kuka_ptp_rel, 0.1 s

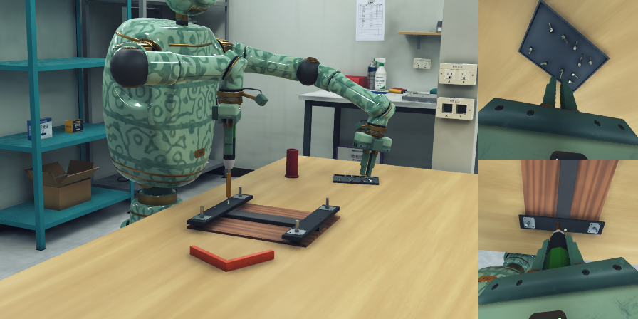R joints 102 61 -94 132 124 -107 85, 379 -239 181, 0 0 -100, 34 -94 0, 30. L joints 92 33 -107 52 133 -89 -10, 594 307 39, -14 -12 -98, 77 61 -18, 10. Torso joints 275. Base. Camera 1163 -1779 502, -43 88 -20, 90 44 2

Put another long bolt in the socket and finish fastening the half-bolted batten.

R: PTP_REL {A1 -0.20, A2 -0.04, A3 -0.01, A4 -0.14, A5 -0.24, A6 0.10, A7 -0.15}
R: GRIP(0.5)
L: GRIP(9.9)
